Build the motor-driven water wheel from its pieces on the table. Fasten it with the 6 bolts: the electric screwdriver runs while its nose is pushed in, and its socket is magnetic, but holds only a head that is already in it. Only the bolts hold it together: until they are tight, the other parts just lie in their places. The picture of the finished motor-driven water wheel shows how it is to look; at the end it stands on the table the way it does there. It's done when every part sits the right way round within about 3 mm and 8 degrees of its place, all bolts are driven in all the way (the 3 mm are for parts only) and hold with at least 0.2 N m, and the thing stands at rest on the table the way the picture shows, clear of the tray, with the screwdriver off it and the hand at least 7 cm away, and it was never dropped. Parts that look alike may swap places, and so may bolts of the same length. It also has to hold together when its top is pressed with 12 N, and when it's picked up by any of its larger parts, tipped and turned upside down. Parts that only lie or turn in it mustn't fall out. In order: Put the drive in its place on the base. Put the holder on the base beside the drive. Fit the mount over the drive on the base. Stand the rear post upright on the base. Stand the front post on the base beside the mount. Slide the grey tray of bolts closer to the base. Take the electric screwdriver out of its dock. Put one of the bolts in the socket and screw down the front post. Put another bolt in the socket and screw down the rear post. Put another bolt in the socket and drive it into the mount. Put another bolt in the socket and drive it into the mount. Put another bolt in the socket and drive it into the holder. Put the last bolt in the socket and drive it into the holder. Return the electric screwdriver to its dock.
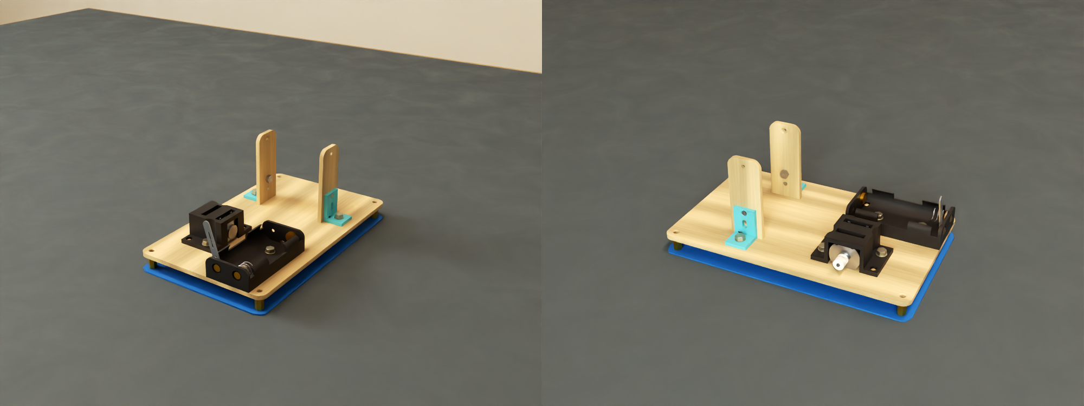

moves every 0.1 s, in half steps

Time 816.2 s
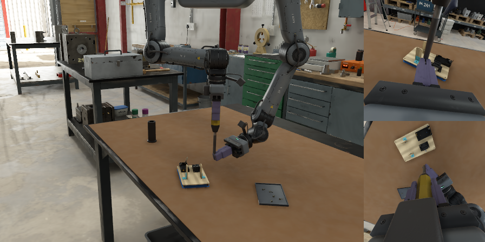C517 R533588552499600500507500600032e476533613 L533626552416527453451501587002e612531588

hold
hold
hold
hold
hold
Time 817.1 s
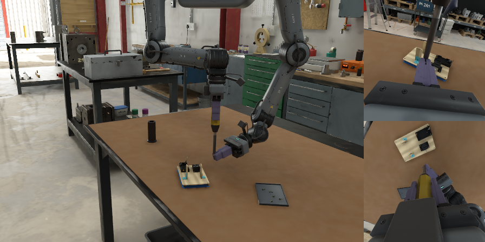C517 R533588552500600500507500600032e476533613 L533626552416527453451501587002e612531588

hold
R500496500
hold
hold
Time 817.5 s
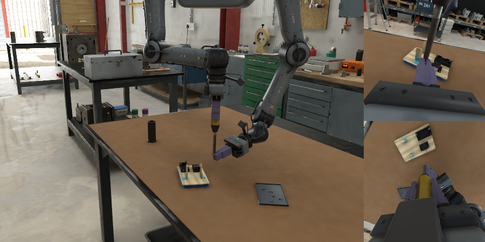C517 R533588552500600500507500600032e476533613 L533626552416527453451501587002e612531588

hold
hold
hold
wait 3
R499496498
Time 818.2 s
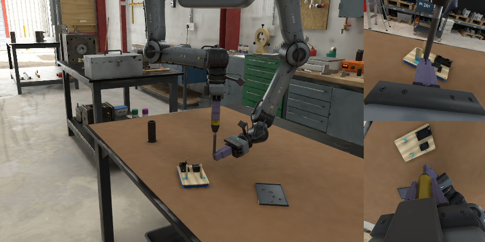C517 R533588552500600500507500600032e476533613 L533626552416527453451501587002e612531588

hold
R499494498
hold
hold
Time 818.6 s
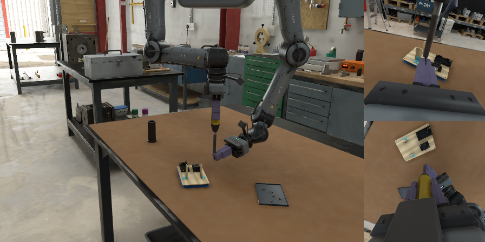C517 R533587552500600499507501600032e476533613 L533627552416527453451501587002e612531588

hold
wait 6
R502500499
R502502499
R502502499500492500500
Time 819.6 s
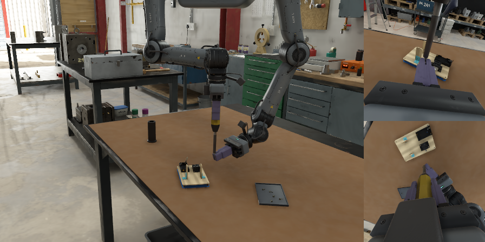C517 R533588552500600500507500600032e476533613 L533627552416527453451501587002e612531588

R501504497500480500500
R501502497500468500500
R500502500500460500500
R501502502500456500500
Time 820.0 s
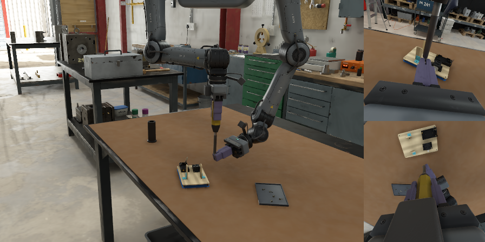C517 R533588552500600500484500599032e476533614 L533627552416528453451501587001e612531588

R501500502500456500500
R499500503500454500500
R498500501499454498500
R498500501502456499500
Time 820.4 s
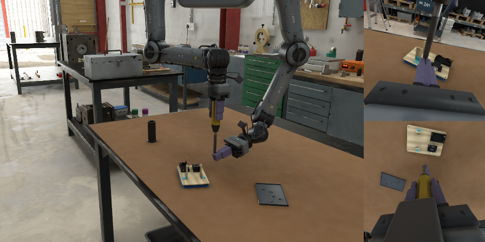C517 R533588552500600499451501587032e476534617 L533627552416527453451501587001e612531588

R499500498502456499500
R501500497500454500500
R499500498500454500500
R500500500500456500500
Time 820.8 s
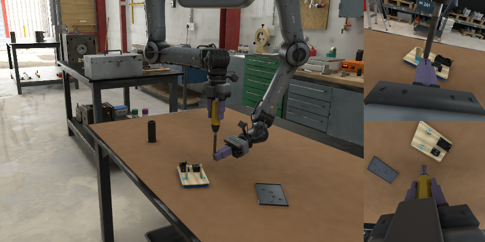C517 R533588552500600500424500565032e476534619 L533627552416527453451501587002e612531588

R503500501500456500500
R502500499500454500500
R500500500500454500500
R500500500499456498500
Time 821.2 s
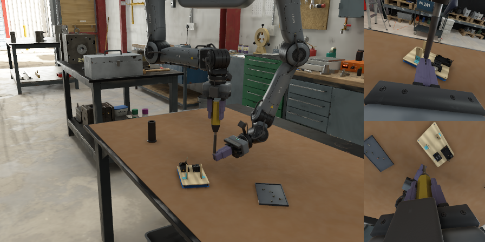C517 R533588552500600500406499534032e476534620 L533627552416527453451501587002e612531588

R500502500499456498500
R500502500500456500500
R499502498500456500500
R499502498500470500500
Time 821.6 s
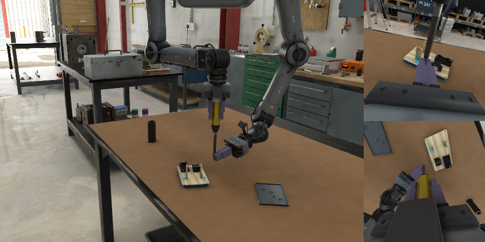C517 R533588552500600501400500500032e477534621 L533627552416528453451501587002e612531588

R500502500
hold
R500502500500502500500
hold
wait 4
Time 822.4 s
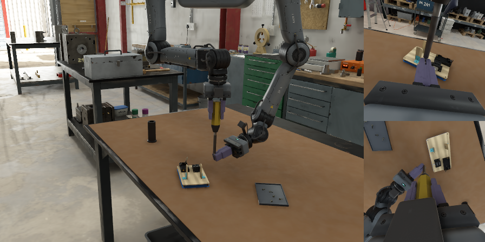C517 R533588552500600501400500496032e477534621 L533627552416528453452501587002e612531588

hold
hold
R500498500
R500496500
R500496500
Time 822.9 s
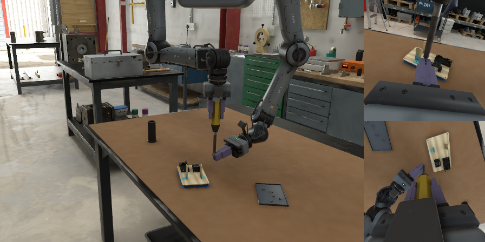C517 R533587552500600500400500496032e476534621 L533627552416527453452501587002e612531588

R502496499
hold
hold
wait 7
R500496500
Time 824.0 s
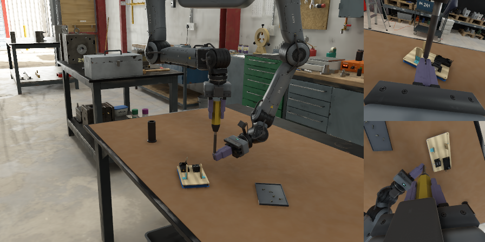C517 R533587552500600500400500496032e477534621 L533626552416527453451501587002e612531588

hold
hold
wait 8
R500492500
R500488500
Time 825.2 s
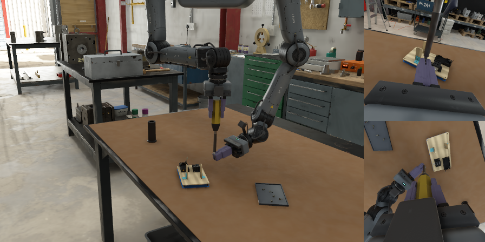C517 R533586552500600500400500496032e476534621 L533626552416527453451501587002e612531588

R498484501
R498484501
R500490500
hold
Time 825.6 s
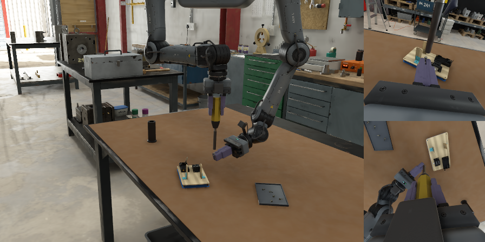C517 R533584552500600500400500496032e476534621 L533627552416527453451501587002e612531588

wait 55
R500500500
R500506500
R499512498
R499512498
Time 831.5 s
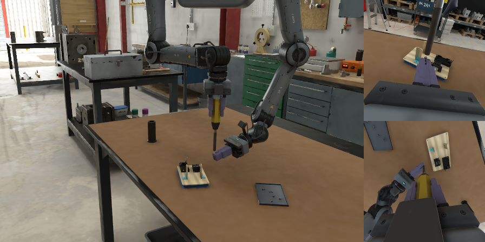C517 R533586552500600501400500496032e476534621 L533627552416527453451501587002e612531588

R500508500
R500506500
R500504500
hold
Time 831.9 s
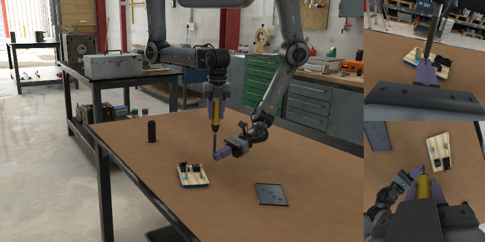C517 R533588552500600500400500496032e476534621 L533627552416527453451501587002e612531588

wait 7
R500500500
hold
R500500500
hold
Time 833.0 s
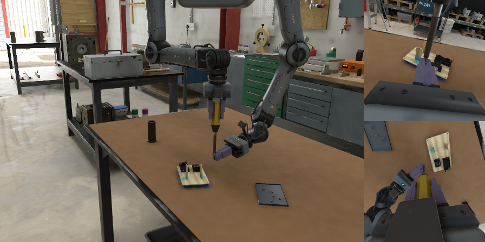C517 R533588552500600500400500496032e476534621 L533627552416527453451501587002e612531588

hold
hold
hold
hold
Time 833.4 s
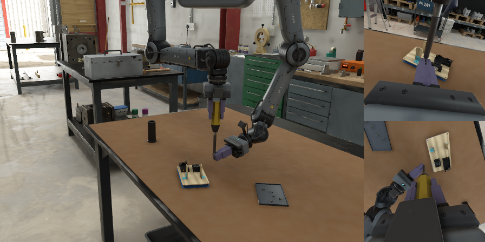C517 R533588552500600500400500496032e476534621 L533627552416527453451501587002e612531588

hold
hold
hold
R500502500500506500500
R502502499500516500500
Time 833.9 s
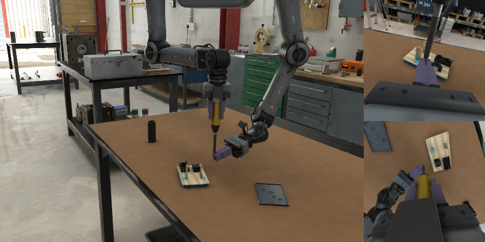C517 R533588552500600500400500500032e476534621 L533627552416527453451501587002e612531588

R501502497500528500500
R502502499500538500500
R500500500499542498500
R500500500499542498500
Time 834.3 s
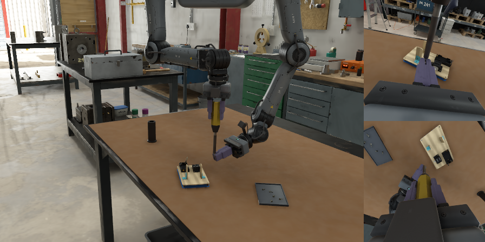C517 R533588552500600501404499529032e476534620 L533627552416527453451501587002e612531588

R501500502500542500500
R501498502500542500500
R499500498499542498500
R499500498500542500500
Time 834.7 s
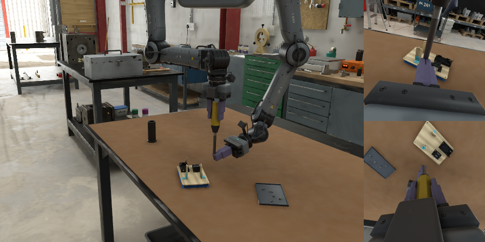C517 R533588552500600501418499558032e476534619 L533627552416527453451501587001e612531588

R499498498500542500500
R499498498500542500500
R499500498500542500500
R501500497498542501500
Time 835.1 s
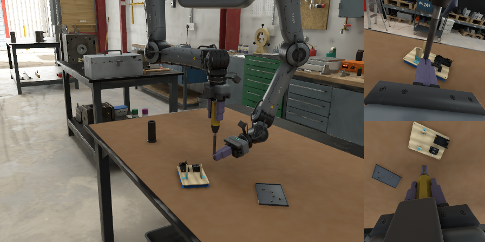C517 R533588552500600501438499579032e476534618 L533627552416527453451501587001e612531588

R502498499498542501500
R502498499497542499500
R503498501497540499500
R500498500499542498500
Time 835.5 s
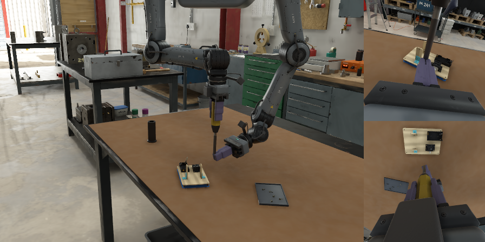C517 R533588552499600500466499594032e476533616 L533627552416527453451501587001e612531588

R500498500499542498500
R500498500500542500500
R502498499500540500500
R502500499499538498500
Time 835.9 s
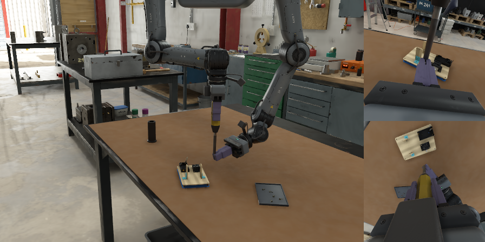C517 R533588552499600501502499600032e477533614 L533627552416527453451501587002e612531588

R500500500497520499500
hold
R499498498500498500500
hold
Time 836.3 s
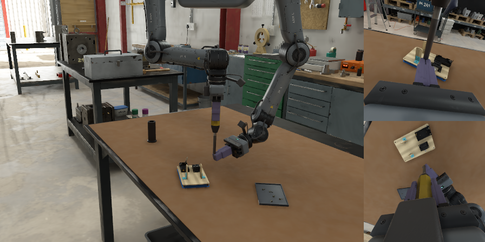C517 R533588552500600501507499600032e477533614 L533627552416527453451501587001e612531588

hold
hold
hold
hold
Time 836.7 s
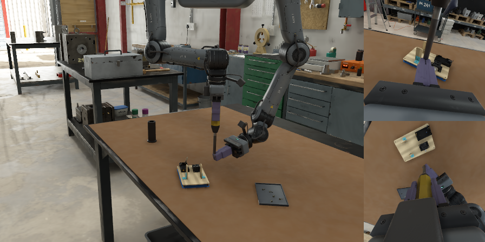C517 R533588552500600501507499600032e477533614 L533627552416527453451501587001e612531588

hold
hold
hold
hold
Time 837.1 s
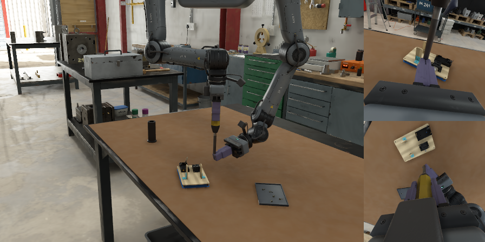C517 R533588552500600501507499600032e477533614 L533627552416527453451501587001e612531588

R502496499
hold
hold
hold
hold
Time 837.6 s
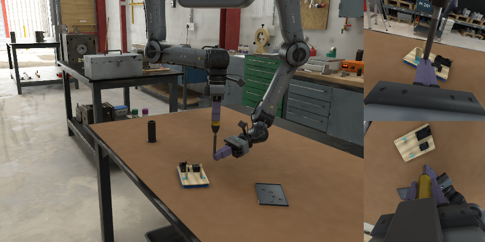C517 R533588552499600501507499600032e477533613 L533626552416527453451501587001e612531588

hold
hold
hold
hold
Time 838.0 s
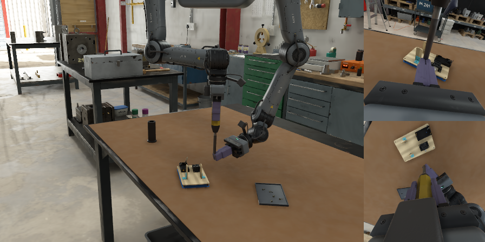C517 R533588552499600501507499600032e477533613 L533626552416527453451501587001e612531588

hold
R500496500497500499500
Re500500494
hold
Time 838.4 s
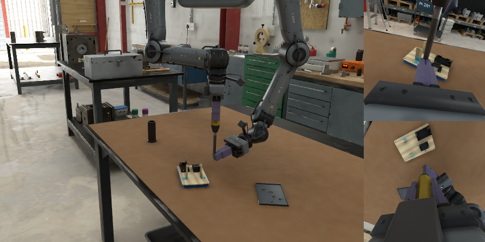C517 R533588552500600500507500600032e477533613 L533626552416527453451501587001e612531588

hold
hold
hold
hold
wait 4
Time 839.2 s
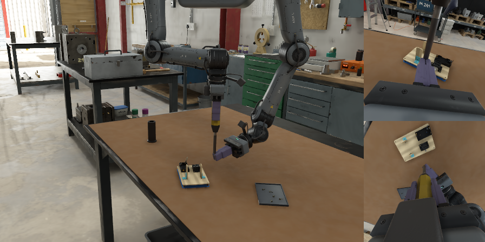C517 R533588552500600500507500600032e477533612 L533626552416527453451501587001e612531588

hold
hold
R502500499
hold
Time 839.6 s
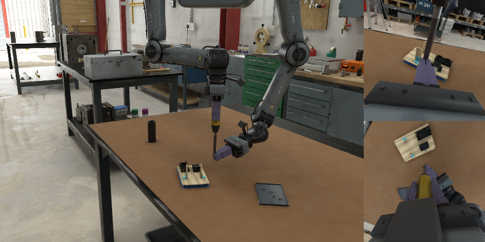C517 R533588552499600500507500600032e477533612 L533627552416527453451501587001e612531588

R500502500
hold
R499502498
hold
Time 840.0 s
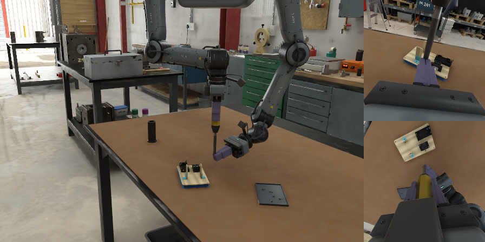C517 R533588552500600500507500600032e477533613 L533627552416527453451501587001e612531588

hold
R500500500
hold
hold
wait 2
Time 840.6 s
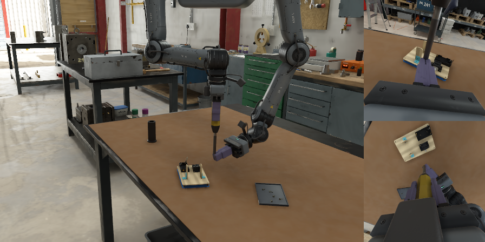C517 R533588552499600500507500600032e477533613 L533627552416527453451501587001e612531588

hold
hold
hold
hold
hold
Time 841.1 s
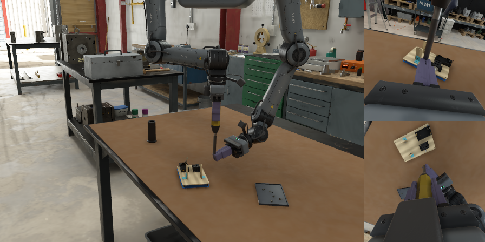C517 R533588552499600500507500600032e477533613 L533627552416527453451501587001e612531588

hold
hold
hold
hold
hold
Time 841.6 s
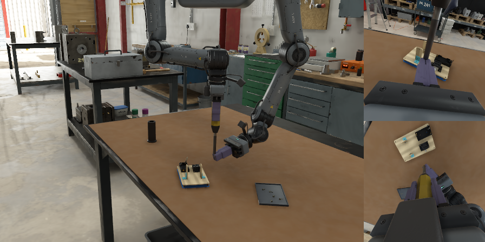C517 R533588552499600500507500600032e477533613 L533627552416527453451501587001e612531588

hold
hold
hold
hold
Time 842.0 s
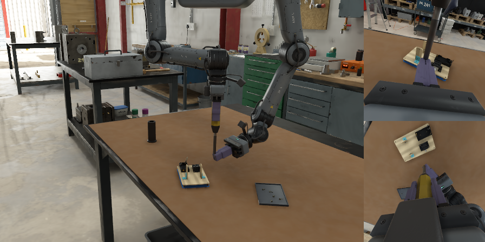C517 R533588552499600500507500600032e477533613 L533627552416527453451501587001e612531588

hold
hold
hold
hold
hold
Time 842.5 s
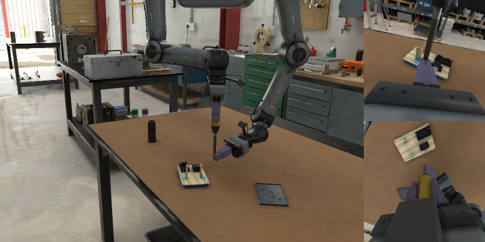C517 R533588552500600500507500600032e477533613 L533627552416527453451501587001e612531588

hold
hold
hold
hold
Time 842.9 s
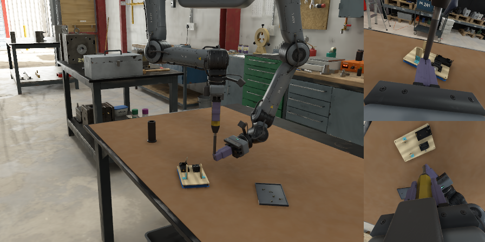C517 R533588552500600500507500600032e477533613 L533627552416527453451501587001e612531588

hold
hold
hold
hold
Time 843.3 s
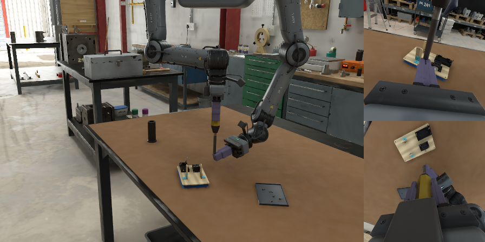C517 R533588552499600500507500600032e477533613 L533627552416527453451501587001e612531588

hold
hold
hold
hold
hold
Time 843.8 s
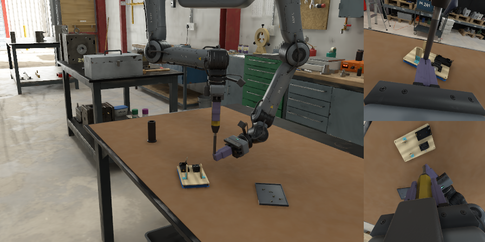C517 R533588552499600500507500600032e477533613 L533627552416527453451501587001e612531588

L500498500500502500514
L500500500500502500510
hold
hold
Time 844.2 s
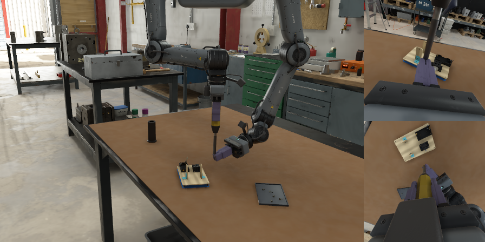C517 R533589552500600500507500600032e477533613 L533627552416527454452500588008e612531588

hold
L504500500
L508502505
R499498498499498498500 L512504510499498498500
